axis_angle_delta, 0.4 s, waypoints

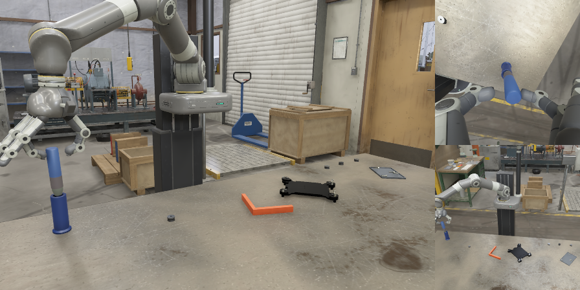R 460 -569 214, -2 -5 -100, 30 -95 4, 46, tips 0 -36 158, 30 125 157, 0 33 160, -30 125 156. Base. Camera 1361 -598 426, -85 48 -22, 49 87 0

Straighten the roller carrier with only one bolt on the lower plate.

position: 1.2 2.0 5.6; rotation: 0.01 -0.05 -1.00 1.1; gripper: 4.5; thumb: 0.0 0.0 0.0; index: 0.0 -0.1 0.0; middle: 0.0 -0.2 0.0; ring: 0.0 0.1 0.0
base: 0.0 0.0 0.0
